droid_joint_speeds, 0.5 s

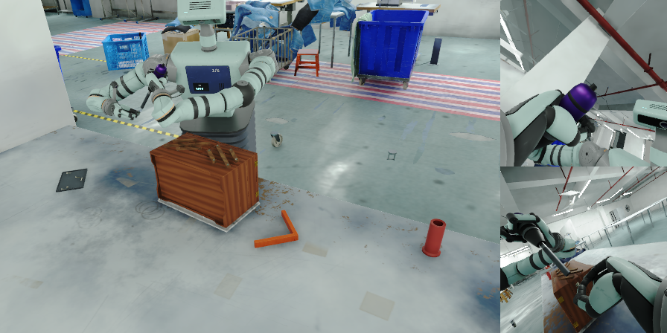R joints 15 63 4 124 126 -46 46, 445 -189 249, -14 95 -28, 98 17 9, 0, tips 16 35 90, 16 46 90, 5 38 52. L joints 97 15 -67 50 -23 120 120, 417 -90 402, -98 10 14, 0 83 -55, 0, tips 11 -37 96, 17 -26 97, 5 -37 68. Torso joints 179. Base. Camera 1683 390 750, -86 -13 -49, -13 99 -4

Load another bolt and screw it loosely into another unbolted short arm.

[0.01, 0.00, -0.01, 0.00, -0.01, 0.01, 0.01, 1.00, 0.000, 0.000, 0.000, 0.000, 0.000, 0.000, 0.000, 0.000, 0.000, 0.00, -0.02, 0.00, -0.04, -0.03, 0.04, -0.03, 1.00, 0.000, 0.000, 0.000, 0.000, 0.000, 0.000, 0.000, 0.000, 0.000, 0.000, 0.000, 0.000, 0.000]
